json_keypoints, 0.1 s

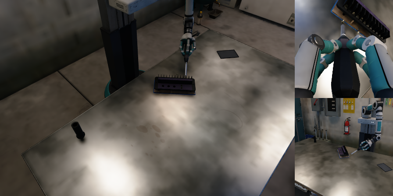R 514 108 108, 51 -68 -53, -86 -45 -25, 26, tips 0 -20 145, 20 -6 146, 12 18 146, -13 18 146, -21 -6 145. Base. Camera 1103 -917 973, -45 47 -76, 73 69 -1
{"arm": {"points": [453.2, 189.3, 171.2, 534.2, 118.3, 113.4, 494.6, 97.4, 102.0], "thumb": [0.0, -19.7, 145.0], "index": [19.6, -5.7, 145.5], "middle": [12.5, 17.6, 145.9], "ring": [-12.9, 18.0, 145.5], "little": [-21.0, -6.2, 145.2]}, "base": [0.0, 0.0, 0.000]}

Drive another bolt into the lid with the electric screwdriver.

{"arm": {"points": [458.9, 187.8, 170.2, 532.8, 112.7, 110.6, 505.8, 98.8, 102.9], "thumb": [-3.0, 3.3, 130.1], "index": [-11.4, 1.3, 124.4], "middle": [-18.8, -11.3, 111.9], "ring": [14.1, -16.0, 108.5], "little": [15.9, 11.8, 112.2]}}
